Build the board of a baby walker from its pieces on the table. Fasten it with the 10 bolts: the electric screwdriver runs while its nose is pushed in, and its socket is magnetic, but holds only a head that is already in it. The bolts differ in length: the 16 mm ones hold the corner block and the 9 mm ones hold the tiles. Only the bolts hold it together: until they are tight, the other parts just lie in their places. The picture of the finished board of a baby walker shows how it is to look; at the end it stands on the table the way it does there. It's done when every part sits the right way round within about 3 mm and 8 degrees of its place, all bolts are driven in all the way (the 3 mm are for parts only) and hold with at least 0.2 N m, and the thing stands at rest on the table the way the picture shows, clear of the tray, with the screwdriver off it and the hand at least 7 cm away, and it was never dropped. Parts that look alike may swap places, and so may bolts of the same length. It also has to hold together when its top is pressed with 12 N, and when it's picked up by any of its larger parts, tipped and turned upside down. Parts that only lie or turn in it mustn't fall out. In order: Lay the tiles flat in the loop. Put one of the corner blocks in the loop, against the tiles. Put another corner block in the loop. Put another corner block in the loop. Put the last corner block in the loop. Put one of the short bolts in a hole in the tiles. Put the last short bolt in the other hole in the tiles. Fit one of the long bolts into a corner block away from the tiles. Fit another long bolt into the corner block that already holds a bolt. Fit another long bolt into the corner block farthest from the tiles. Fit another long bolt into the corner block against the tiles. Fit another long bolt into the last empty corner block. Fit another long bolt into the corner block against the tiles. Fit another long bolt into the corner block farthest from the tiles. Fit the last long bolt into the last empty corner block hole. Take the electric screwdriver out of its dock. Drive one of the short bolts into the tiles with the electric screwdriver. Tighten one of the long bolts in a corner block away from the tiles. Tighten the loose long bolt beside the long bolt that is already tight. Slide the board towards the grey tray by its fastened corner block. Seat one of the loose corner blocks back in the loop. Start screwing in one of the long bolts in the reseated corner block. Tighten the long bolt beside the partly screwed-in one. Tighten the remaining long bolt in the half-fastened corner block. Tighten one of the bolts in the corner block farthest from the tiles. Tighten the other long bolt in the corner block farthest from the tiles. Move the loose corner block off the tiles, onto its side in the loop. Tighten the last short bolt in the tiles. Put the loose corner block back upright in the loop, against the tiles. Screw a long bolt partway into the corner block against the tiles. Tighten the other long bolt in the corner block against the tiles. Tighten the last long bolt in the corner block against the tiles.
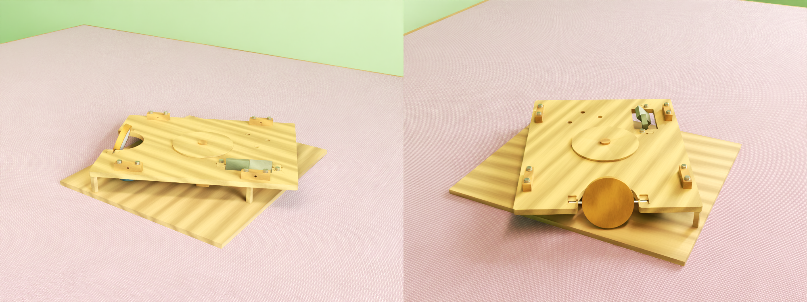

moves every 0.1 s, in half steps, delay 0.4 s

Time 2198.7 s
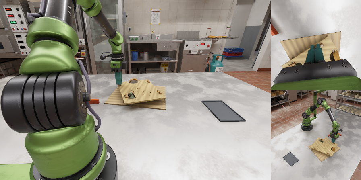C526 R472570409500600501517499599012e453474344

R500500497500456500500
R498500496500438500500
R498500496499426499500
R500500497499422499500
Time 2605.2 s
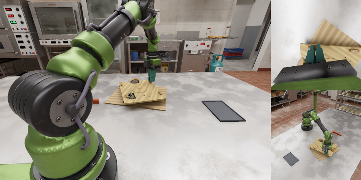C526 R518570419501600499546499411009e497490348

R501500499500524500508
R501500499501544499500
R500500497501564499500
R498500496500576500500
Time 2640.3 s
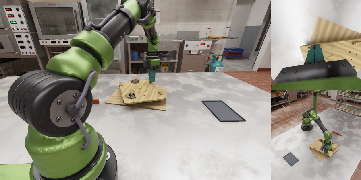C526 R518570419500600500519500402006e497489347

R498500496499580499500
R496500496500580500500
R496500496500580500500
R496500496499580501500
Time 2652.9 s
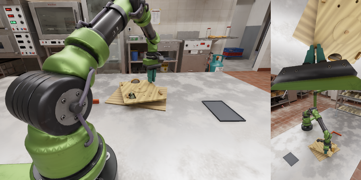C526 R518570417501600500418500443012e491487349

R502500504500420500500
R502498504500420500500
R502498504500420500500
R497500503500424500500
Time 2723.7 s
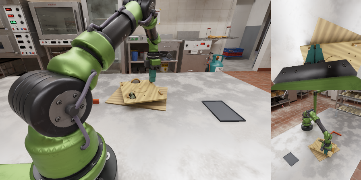C526 R519571419501600500521499402006e498490348

R496500496500580500500
R494500497500580500500
R494500497500580503500
R494500497500580503500
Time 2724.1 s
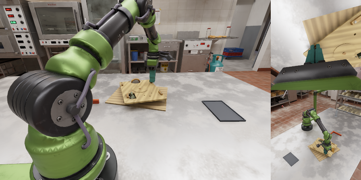C526 R519571418501600500463500407006e496488347

R496500499500580500500
R496500499500580500500
R496498499501580501500
R496498499501580501500
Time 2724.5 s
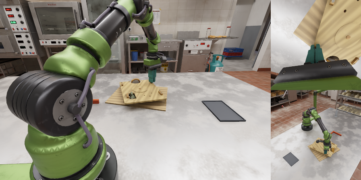C526 R518571417501600500418501443006e493487348

R496498502500580500500
R496498502499580501500
R497498503500580500500
R497498503500580500500
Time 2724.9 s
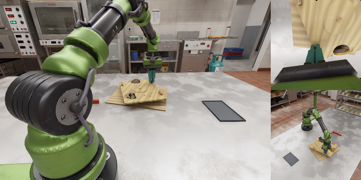C526 R517571417501600500400501499006e490486349

R497498503500580500500
R497498503503580500500
R499498504503580500500
R500498503500580500500
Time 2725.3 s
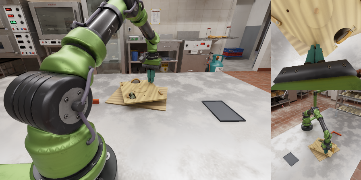C526 R517571417500600500416500555006e486486351

R500498503500578500500
R500498503500574500500
R502498504500560500500
R502498504500542500514
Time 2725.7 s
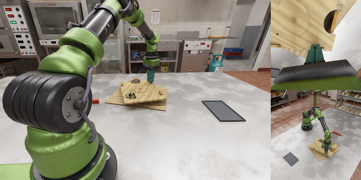C526 R516571418500600501461500592006e483487352

R501498501501522499505
hold
hold
R500500500
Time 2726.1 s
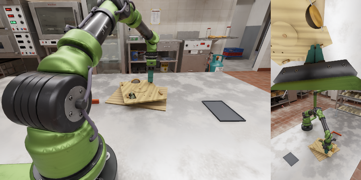C526 R516571418500600500513500599006e480488354

hold
R500502500500494500500
R499502499500480500500
R500502497500462500500
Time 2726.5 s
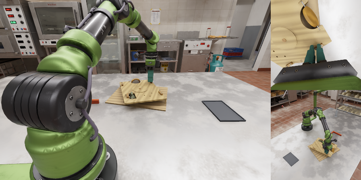C526 R516570419500600501523499597011e479488354

R498500496500440500500
R501500496499426499500
R500498497499422499500
R500498497499420501500
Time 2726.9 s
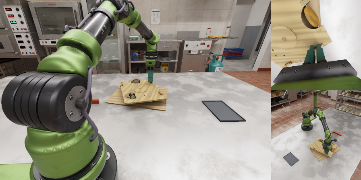C526 R516571418501600501516499599011e480488354

R501500496499420501500
R501500496500420500500
R501500496500420500500
R503500497500420500500
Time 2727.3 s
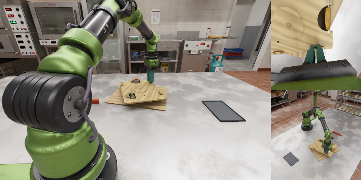C526 R516571418501600500467500594011e482487352

R506500497499420499500
R504500498499420499500
R504500498500420500500
R504500498500420500500
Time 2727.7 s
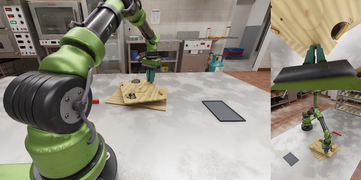C526 R516570417500600500420500560011e486486351

R506500500500420500500
R504500501500420500500
R504500501500420500500
R504500501500422500500
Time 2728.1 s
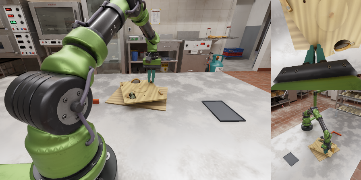C526 R517571417500600500400500505011e489486349

R503500503499420499500
R502500504499420499500
R502500504500420500500
R502502504500420500500
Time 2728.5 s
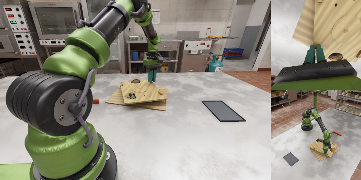C526 R518570417500600500414500449011e492486348

R502500504500420500500
R499500504500420500500
R502500504500420500500
R500500503499426499500
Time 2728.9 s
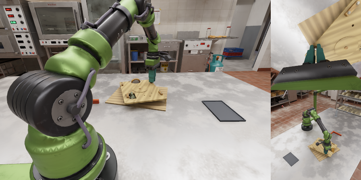C526 R519570417501600500457500410011e495488347

R499500504499440499500
R500500503500458500500
R500500500500478500500
R500500500500494500500
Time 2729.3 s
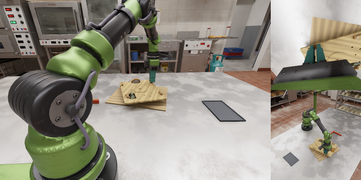C526 R519571418501600500515500401011e498489347

hold
hold
hold
hold
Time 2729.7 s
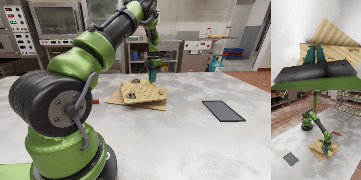C526 R519571419501600500546499411011e499490347

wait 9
R500500500500500500497
R500500500500500500508
hold
hold
R500500500500500500497
R500500500500500500497
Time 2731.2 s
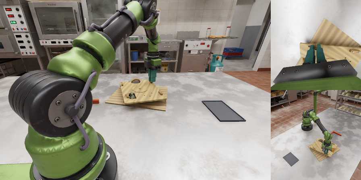C526 R519571419501600500546500411011e498490347

hold
hold
hold
hold
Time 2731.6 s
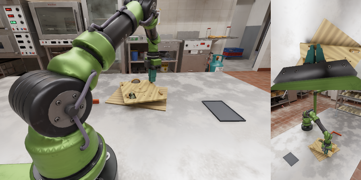C526 R519571419501600500546499411009e498490347

R500500500500506500500
R501500499500522500500
R503500497500540500500
R504500496500560500500
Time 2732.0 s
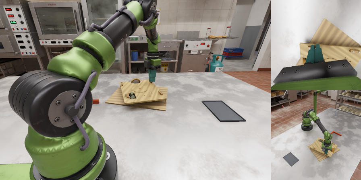C526 R519571419501600500546500411005e498490347

R504500496500574500500e499498499
R504500496500580500500
R501500496500580500500
R501500496500580500500
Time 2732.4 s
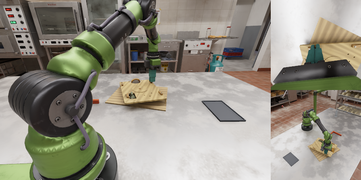C526 R519571419500600500526500404005e498490347

R501500496500580500500
R501500496499580499500
R500500494499580499500
R498500496500580500500
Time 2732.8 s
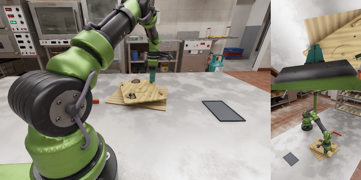C526 R519571418500600500469500405005e497489347

R498500496500580500500
R497502497499580499500
R499502499499580499500
R499502499500580500500
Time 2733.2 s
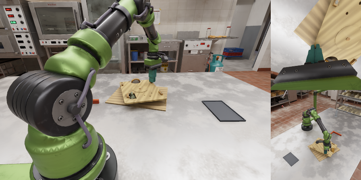C526 R519571417500600500421500438005e494487348

R499502499500580500500
R497502500500580500500
R497502500500580500500
R497502500501580499500
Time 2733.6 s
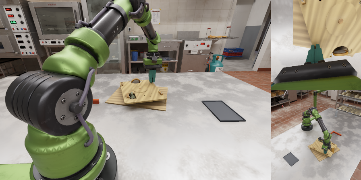C526 R518571417500600500400500492005e491486349

R499502501500580500500
R499502501500580500500
R499502504499582499500
R499502504499582499500
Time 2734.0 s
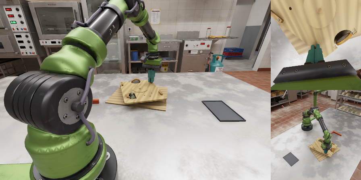C526 R517571417500600500410500543005e488486350

R500502503500580500500
R500502503501580499500
R502502504501574499500
R502502504500558500500
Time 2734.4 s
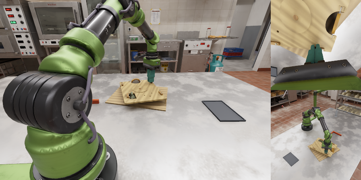C526 R516571417500600500456500590005e484487352

R500502503500538500507
R501502501500518500500
hold
R500502500
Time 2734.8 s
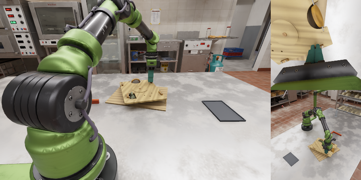C526 R516571418500600500510500600005e481488354

hold
hold
R499500501501494499500
R500498500500480500500
